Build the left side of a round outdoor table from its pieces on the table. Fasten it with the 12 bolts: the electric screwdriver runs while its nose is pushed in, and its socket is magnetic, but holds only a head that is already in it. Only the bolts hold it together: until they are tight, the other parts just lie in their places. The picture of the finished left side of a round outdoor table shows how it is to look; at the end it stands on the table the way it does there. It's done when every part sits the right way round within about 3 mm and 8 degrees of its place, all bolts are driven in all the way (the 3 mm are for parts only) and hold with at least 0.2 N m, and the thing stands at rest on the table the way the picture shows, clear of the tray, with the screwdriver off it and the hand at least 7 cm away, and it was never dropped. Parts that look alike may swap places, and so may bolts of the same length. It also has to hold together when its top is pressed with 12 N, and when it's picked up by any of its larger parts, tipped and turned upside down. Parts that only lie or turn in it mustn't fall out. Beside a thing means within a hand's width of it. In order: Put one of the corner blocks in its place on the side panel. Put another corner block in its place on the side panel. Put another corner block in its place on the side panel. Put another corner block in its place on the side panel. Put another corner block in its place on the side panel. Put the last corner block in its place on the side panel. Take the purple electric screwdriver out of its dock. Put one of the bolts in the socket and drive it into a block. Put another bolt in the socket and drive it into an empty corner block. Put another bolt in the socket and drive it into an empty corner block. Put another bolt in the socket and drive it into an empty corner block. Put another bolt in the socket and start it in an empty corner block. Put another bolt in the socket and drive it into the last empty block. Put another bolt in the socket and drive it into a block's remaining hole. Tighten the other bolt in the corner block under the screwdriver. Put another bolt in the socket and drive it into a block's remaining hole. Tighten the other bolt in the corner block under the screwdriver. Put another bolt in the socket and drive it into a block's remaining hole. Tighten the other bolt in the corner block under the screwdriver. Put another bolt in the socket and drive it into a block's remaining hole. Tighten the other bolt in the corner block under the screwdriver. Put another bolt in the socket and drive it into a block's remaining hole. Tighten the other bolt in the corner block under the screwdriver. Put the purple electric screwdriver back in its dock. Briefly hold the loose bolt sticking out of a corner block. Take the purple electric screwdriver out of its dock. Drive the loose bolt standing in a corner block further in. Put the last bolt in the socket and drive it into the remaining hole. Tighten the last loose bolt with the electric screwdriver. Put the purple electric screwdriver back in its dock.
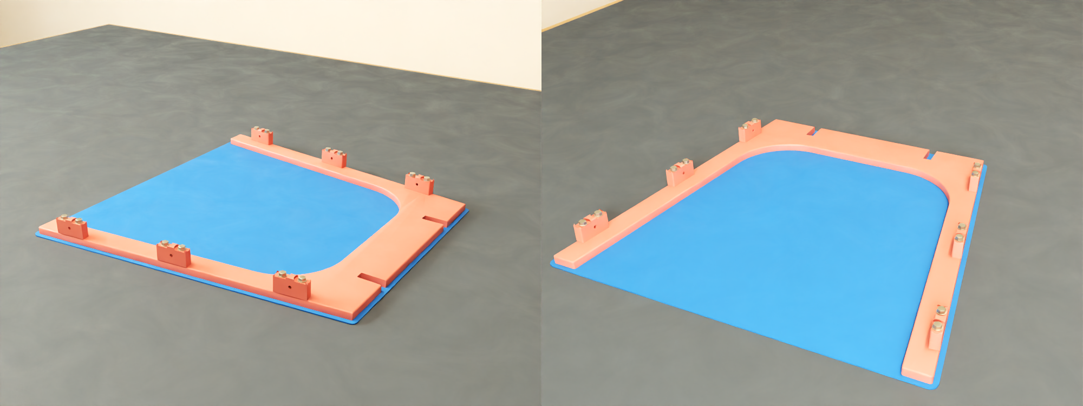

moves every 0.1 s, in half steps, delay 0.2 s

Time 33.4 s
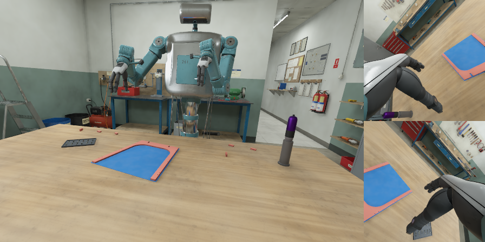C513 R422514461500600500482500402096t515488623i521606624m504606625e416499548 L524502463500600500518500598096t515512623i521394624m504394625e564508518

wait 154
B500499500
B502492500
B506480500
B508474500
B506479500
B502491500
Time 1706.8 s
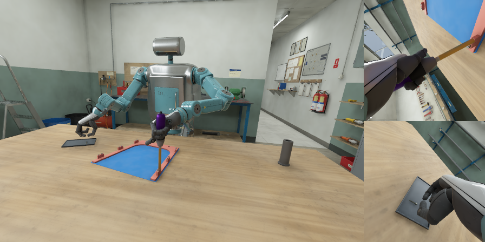C513 R374580459501600491404499473000t518537606i519558608m507543574e395546543 L481549376493536407600499492000t564403579i521471576m505473562e556522470

hold
hold
hold
hold
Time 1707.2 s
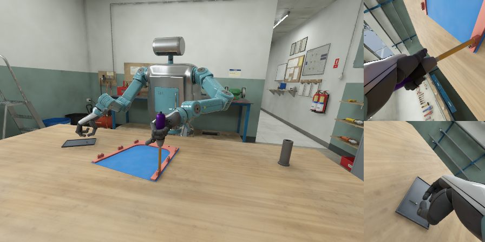C513 R374580459501600491404499473000t518537606i519558608m507543574e395546543 L481549376493536407600499492000t564403579i521471576m505473562e556522470

hold
hold
hold
Le508478492
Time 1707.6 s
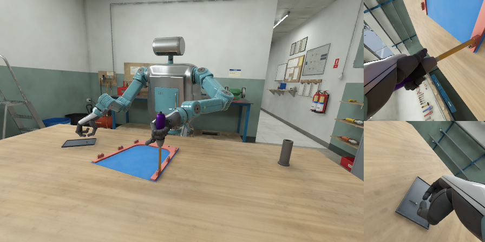C513 R374580460501600491404499473000t518537606i519558608m507543574e395546543 L481549376493536407600499492000t564403579i521471576m505473562e556522470

hold
L503510501
L501506502
L501506502
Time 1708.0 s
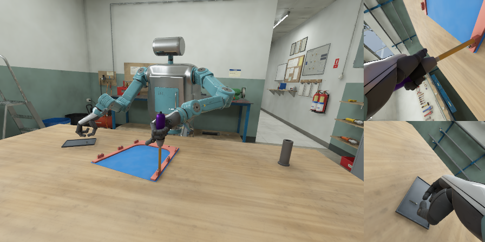C513 R374580459501600491404499473000t518537606i519558608m507543574e395546542 L481548376493536407600499492000t564403579i521471576m505473563e557518469

L499506503
L491508504496500491500
L479508507494500481500
L467508510492500473500
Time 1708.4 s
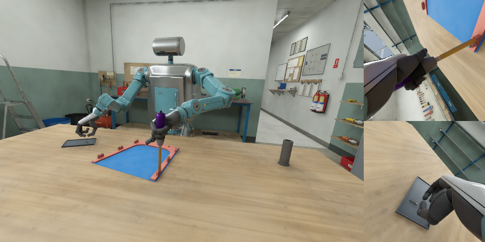C513 R374580459501600491404499473000t518537606i519558608m507543574e395546542 L481548376494534406600496492000t564403579i521470576m505473563e557519469

L459510512493500468500
L457514512492500466500
L459516512492500466500
L473512508495500478500
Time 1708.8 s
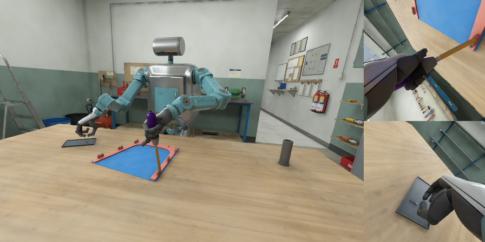C513 R374580459501600491404499473000t518537606i519558608m507543574e395546542 L473548378500530405596475493000t564403579i521471576m505473563e549521468

L491504504
L506496499502498504500
L516486497503500512500
L524476489504500520500
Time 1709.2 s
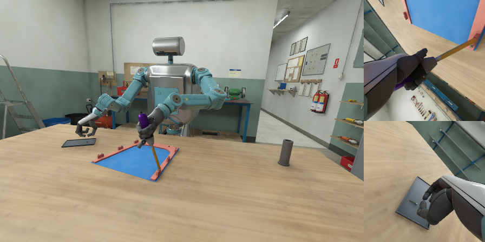C513 R374580459501600492404499473000t518537606i519558608m507543574e395546542 L470548379503528404594466494000t564404579i521470576m505473563e546521467

L529472483508500527500
L533476476509500531500
L534482474509500531500
L530492478507500525500
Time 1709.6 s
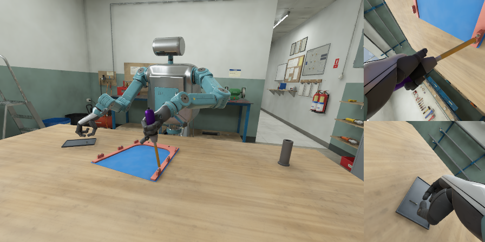C513 R374580459501600491404499473000t518537606i519558608m507543574e395546543 L476544376498532405598484492000t564404579i521470576m505473563e552518467

L520498487504500518500
L510502493
L503508497
L500506500
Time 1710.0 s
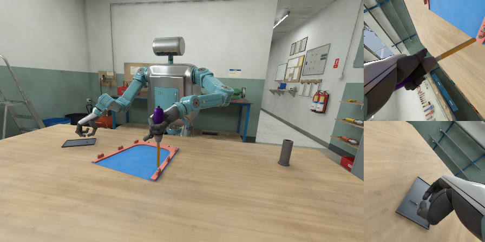C513 R374580459501600492404499473000t518537606i519558608m507543574e395546543 L481543372493534406600498492000t564404579i521470576m505473563e555516467

hold
L501500502503500501500
hold
L500498500
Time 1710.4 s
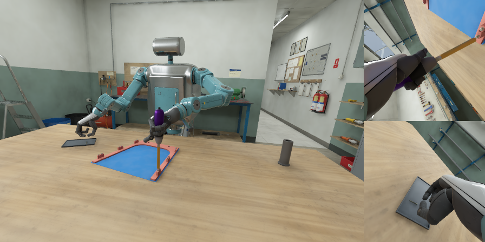C513 R374580459501600492404499473000t518537606i519558608m507543574e395546543 L481544372493534406600498492000t564404579i521470576m505473563e555516467

hold
hold
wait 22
L499498503
L497500503
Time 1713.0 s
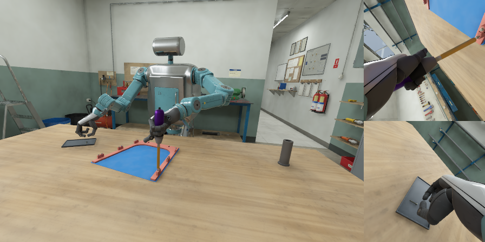C513 R374580459501600492404499473000t518537606i519558608m507543574e395546542 L481544372493535406600499492000t564404579i521470576m505473563e555516467

L497502503
L497506503
L499506503
L500504500
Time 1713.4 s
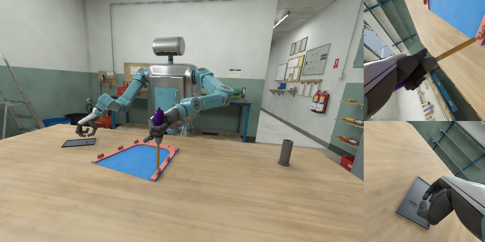C513 R374580459501600492404499473000t518537606i519558608m507543574e395546542 L480545372493535406600499492000t564404579i521470576m505473563e554516467

L500504500
L500504500
L500504500
L498504501
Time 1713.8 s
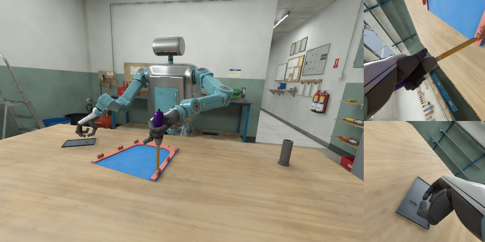C513 R374580459501600492404499473000t518537606i519558608m507543574e395546542 L480546372493535406600499492000t564404579i521470576m505473563e554517467

L501498502
L501498502
hold
hold
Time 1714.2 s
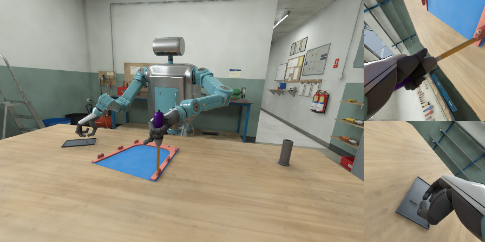C513 R374580459501600492404499473000t518537606i519558608m507543574e395546542 L480546372493535406600498492000t564404579i521470576m505473563e554517467

hold
hold
hold
hold
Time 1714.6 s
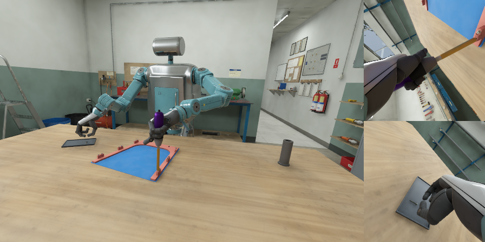C513 R374580459501600492404499473000t518537606i519558608m507543574e395546542 L480546372493535406600499492000t564404579i521470576m505473563e554517467

L498504501
L500508500
L500514500
L499516498
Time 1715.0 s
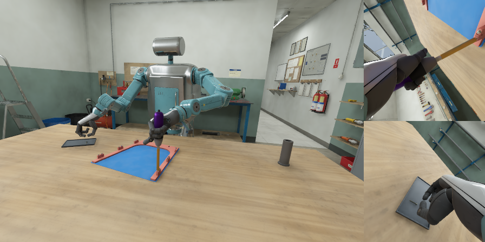C513 R374580459501600491404499473000t518537606i519558608m507543574e395546542 L480546372493535406600499492000t564404579i521470576m505473563e554516467

L500514500
L502512499
L502514499
hold
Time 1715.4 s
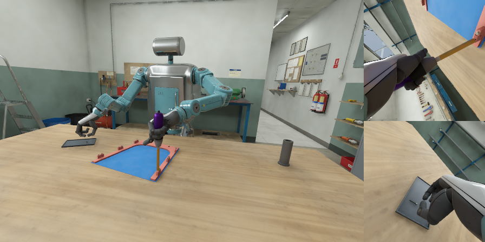C513 R374580459501600491404499473000t518537606i519558608m507543574e395546542 L480547372493535407600499492000t564404579i521470576m505473563e554516467

L500514500
hold
L502514499
L502514499
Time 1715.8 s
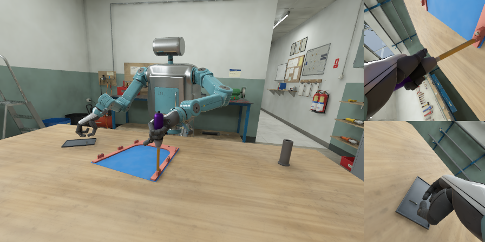C513 R374580459501600491404499473000t518537606i519558608m507543574e395546542 L480547372493535407600499492000t564404579i521470576m505473563e553516467

hold
L500514500
L500516500
hold
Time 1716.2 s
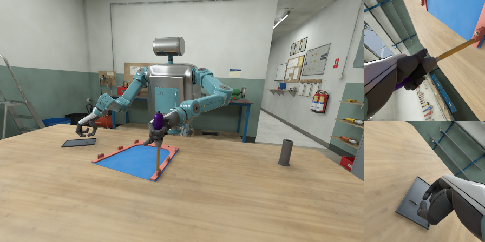C513 R374580459501600491404499473000t518537606i519558608m507543574e395546542 L480548372493535407600499492000t564404579i521470576m505473563e553516467

hold
hold
hold
L502516499
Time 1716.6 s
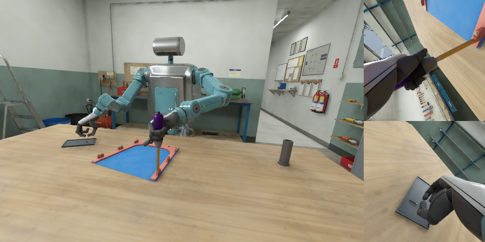C513 R374580459501600491404499473000t518537606i519558608m507543574e395546542 L480548372493535407600499492000t564404579i521470576m505473563e553516467

hold
hold
hold
hold
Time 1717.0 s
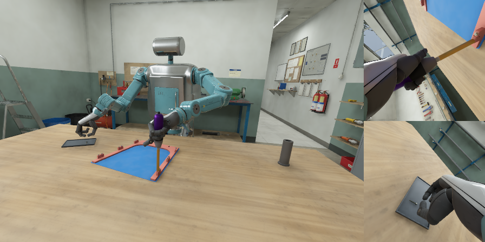C513 R374580459501600491404499473000t518537606i519558608m507543574e395546542 L480548372493535407600499492000t564404579i521470576m505473563e553516467

hold
L500516500
hold
hold
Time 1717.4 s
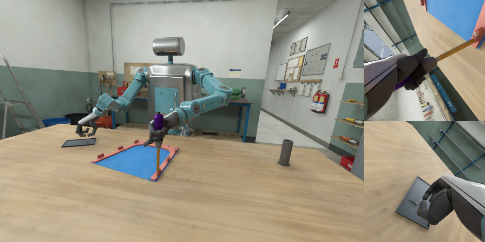C513 R374580459501600491404499473000t518537606i519558608m507543574e395546542 L480548372493535407600499492000t564404579i521470576m505473563e553516467

hold
hold
hold
L502516499
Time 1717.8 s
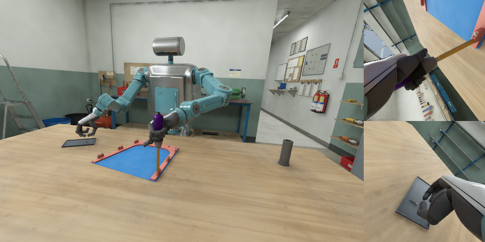C513 R374580459501600491404499473000t518537606i519558608m507543574e395546542 L480548372493535407600499492000t564404579i521470576m505473563e553516467

hold
hold
hold
hold
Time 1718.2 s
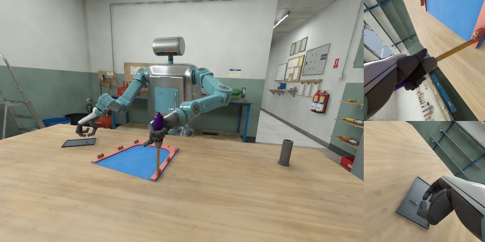C513 R374580459501600491404499473000t518537606i519558608m507543574e395546542 L480549372493536407600499493000t563403579i521471575m505474562e553516467

hold
hold
hold
hold
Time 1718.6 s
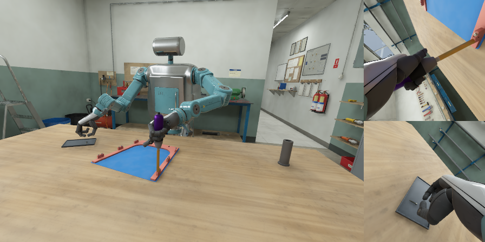C513 R374580459501600491404499473000t518537606i519558608m507543574e395546542 L480549372493536407600499492000t564403579i521471575m505473562e553516467

hold
hold
hold
Le501480493
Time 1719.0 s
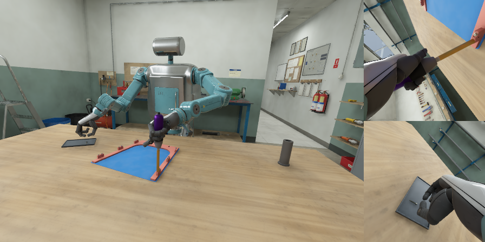C513 R374580459501600491404499473000t518537606i519558608m507543574e395546542 L480549372493536407600499492000t564403579i521471575m505473562e553516467

hold
L502510499
L502506499e501502502
L502504499
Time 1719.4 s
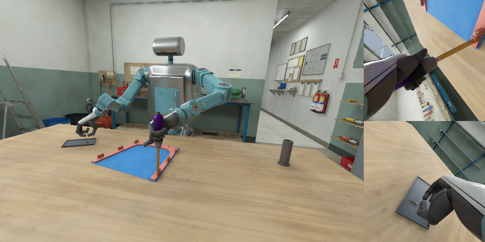C513 R374580459501600491404499473000t518537606i519558608m507543574e395546542 L480548372493536407600499492000t564403579i521471576m505473562e554512466

L501504497
L491506500496500491500
L480506504494500481500e484512498
L468508507492500473500
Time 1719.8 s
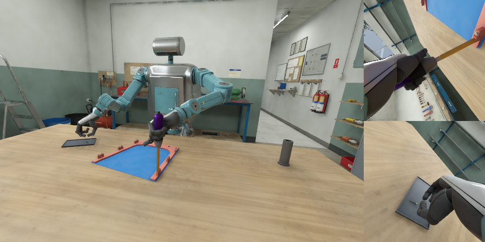C513 R374580459501600491404499473000t518537606i519558608m507543574e395546542 L479548372494535407600496492000t564403579i521471576m505473563e553512466

L461510506491500469500
L460512509490500467500
L463514510490500467500
L475510507492500477500
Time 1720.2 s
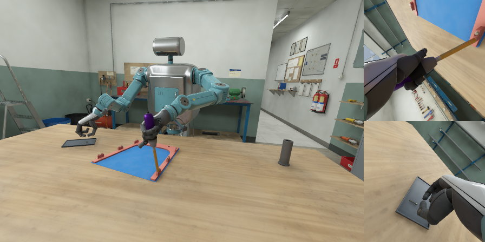C513 R374580459501600491404499473000t518537606i519558608m507543574e395546542 L472548374501530405597475493000t564403579i521471575m505473562e546513464

L490502502
L506494499499500503500
L514484498502500510500
L515478494502500514500
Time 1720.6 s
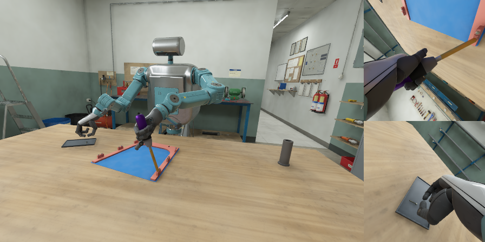C513 R374580459501600492404499473000t518537606i519558608m507543574e395546542 L469548375503528404594466493000t564403579i521470576m505473563e543513464

L512476492502500514500
L507486495
L502494499502500504500
hold
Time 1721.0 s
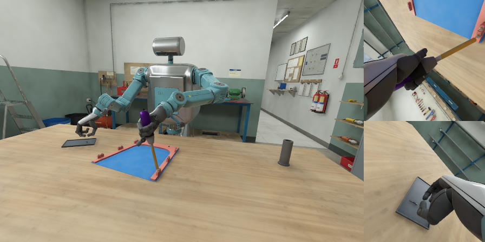C513 R374580459501600491404499473000t518537606i519558608m507543574e395546542 L472544373501529404596475493000t564403579i521470576m505473563e547512464

hold
L500498500
hold
hold
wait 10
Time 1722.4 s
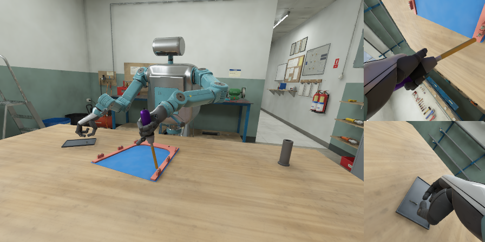C513 R374580459501600492404499473000t518537606i519558608m507543574e395546542 L472544373501529404597475493000t564403579i521470576m505473563e547512464

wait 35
L501492502
L502482504
L506474513503496501500
L514468527502490504500
L526472543501484506500
L539480557501478506500
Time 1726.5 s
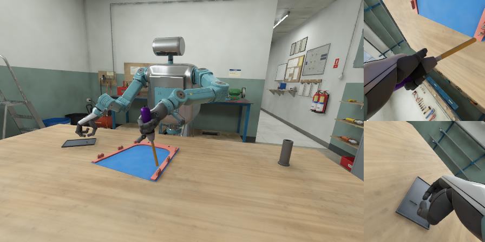C513 R374580459501600492404499473000t518537606i519558608m507543574e395546542 L473540375502530405597476495000t564403579i521470576m505473563e550511465

L544490570501472508500
L548498579500468511500
L553502584499466513500
L556500587499466513500
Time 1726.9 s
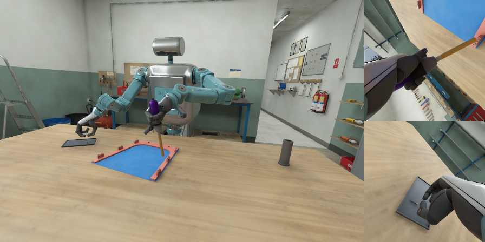C513 R374580459501600492404499473000t518537606i519558608m507543574e395546542 L481537388517530406598481511000t564403579i521470576m505473563e561518470

L556498587500464511500e533514525
L555500585500464511500
L552504582500466511500
L552510578500468511500
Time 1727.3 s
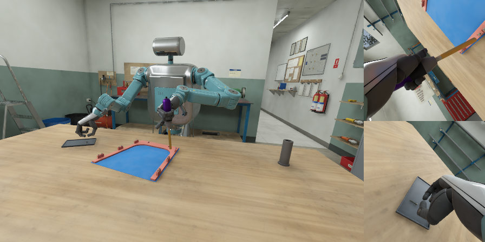C513 R374580459501600491404499473000t518537606i519558608m507543574e395546543 L494537407536532413593490535000t564404579i521470576m505473563e569521476

L544514564500472509500
L534518548501478506500
L523518531502486504500
L512518517503492501500
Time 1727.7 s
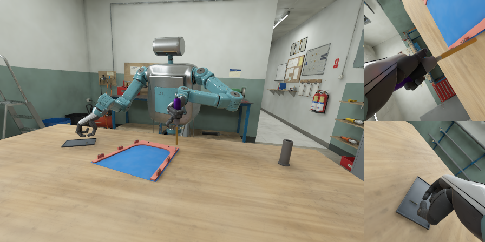C513 R374580459501600492404499473000t518537606i519558608m507543574e395546543 L505539422551535421585498553000t564404579i521470576m505473563e572525480

L503514507
L501508502
L500504500
hold
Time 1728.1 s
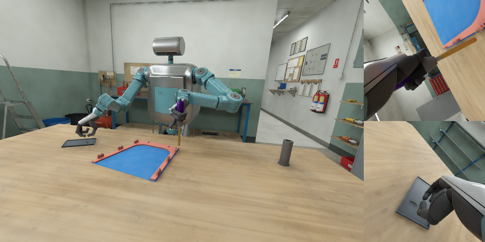C513 R374580459501600492404499473000t518537606i519558608m507543574e395546543 L507543426554536424582498558000t564404579i521470576m505473563e572527482

hold
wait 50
L500500500
L499504498
L499508498e501498497
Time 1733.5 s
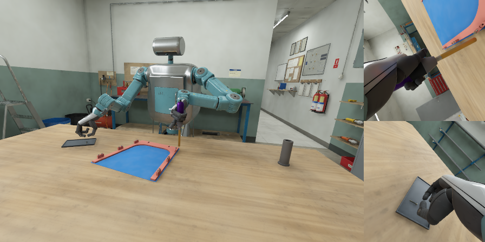C513 R374580459501600492404499473000t518537606i519558608m507543574e395546543 L507543425554536424582498558000t564404579i521470576m505473563e572527482

L497512499501500502500
L497510499
L496508500
L498506501
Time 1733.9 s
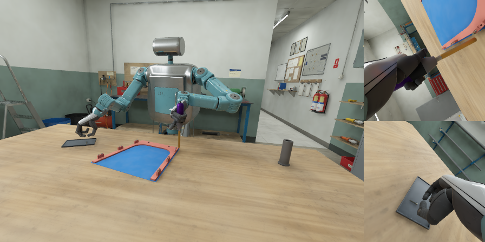C513 R374580459501600492404499473000t518537606i519558608m507543574e395546542 L507545425554536424582498558000t564404579i521470576m505473563e572527481

L498502501
hold
hold
hold
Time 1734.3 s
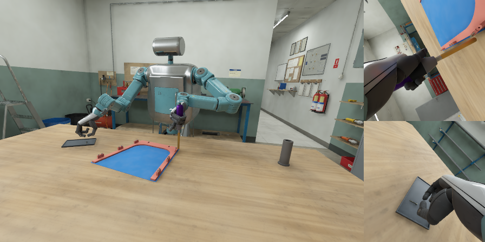C513 R374580459501600492404499473000t518537606i519558608m507543574e395546542 L506546425554536424582498558000t564404579i521470576m505473563e572528482

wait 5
L498500501
hold
L499500503
L499498503
hold
L498498501
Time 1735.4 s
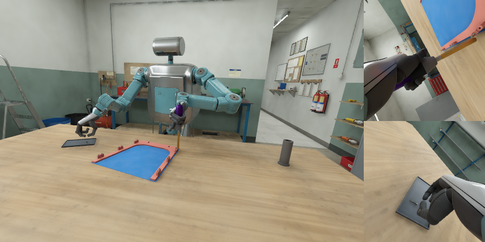C513 R374580459501600492404499473000t518537606i519558608m507543574e395546542 L506546425554536424582498558000t564404579i521470576m505473563e572528482

L496500502
hold
hold
L496498502
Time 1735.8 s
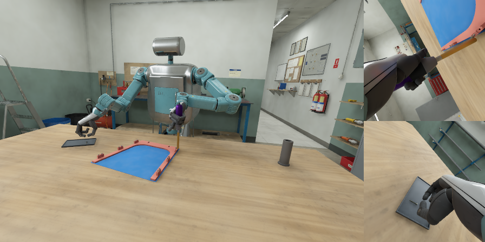C513 R374580459501600492404499473000t518537606i519558608m507543574e395546542 L506546425554536424582498558000t564404579i521470576m505473563e571528481

hold
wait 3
L496498502
hold
L496498502
